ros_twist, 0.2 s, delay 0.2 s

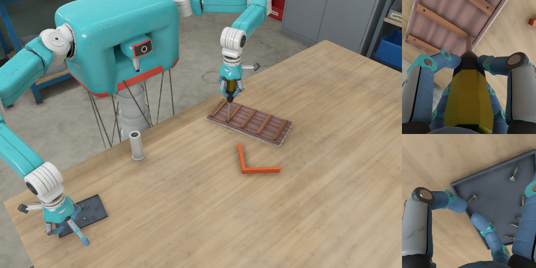R 481 -520 22, 0 0 -100, -19 98 0, 12, tips 0 -13 111, 93 0 111, 0 13 111, -96 0 109. L 442 180 153, 1 -1 -100, 100 9 1, 26, tips 0 21 120, 21 0 121, 0 -18 120, -19 0 120. Base. Camera 1157 -585 903, -55 48 -68, 66 75 0

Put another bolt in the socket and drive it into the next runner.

right_twist: {linear: {x: -0.005, y: 0.000, z: -0.029}, angular: {x: 0.00, y: 0.00, z: 0.04}}
right_gripper: {position: 0.012}
right_thumb: {thumb_x: 0.000, thumb_y: 0.000, thumb_z: 0.000}
right_index: {index_x: 0.000, index_y: 0.000, index_z: 0.000}
right_middle: {middle_x: 0.000, middle_y: 0.000, middle_z: 0.000}
right_ring: {ring_x: 0.000, ring_y: 0.000, ring_z: 0.000}
left_twist: {linear: {x: 0.000, y: 0.000, z: 0.000}, angular: {x: 0.00, y: 0.00, z: 0.00}}
left_gripper: {position: 0.012}
left_thumb: {thumb_x: 0.000, thumb_y: 0.000, thumb_z: 0.000}
left_index: {index_x: 0.000, index_y: 0.000, index_z: 0.000}
left_middle: {middle_x: 0.000, middle_y: 0.000, middle_z: -0.005}
left_ring: {ring_x: 0.000, ring_y: 0.000, ring_z: 0.000}
cmd_vel: {linear: {x: 0.000, y: 0.000}, angular: {z: 0.00}}
